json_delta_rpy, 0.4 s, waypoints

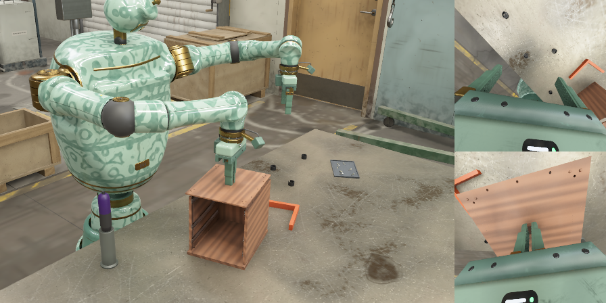R 514 7 209, 0 0 -100, 29 -96 1, 7. L 358 520 267, 0 0 -100, 64 -76 0, 110. Base. Camera 1247 -921 809, -57 71 -40, 77 64 3

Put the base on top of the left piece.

{"right": {"position": {"x": 1.6, "y": 3.4, "z": -4.2}, "rotation": {"roll": 0.0, "pitch": 0.0, "yaw": 0.5}, "grip": 0.00}, "left": {"position": {"x": -0.1, "y": -0.2, "z": 0.1}}, "base": {"forward": 0.0, "left": -0.1, "turn_left": 0.0}}
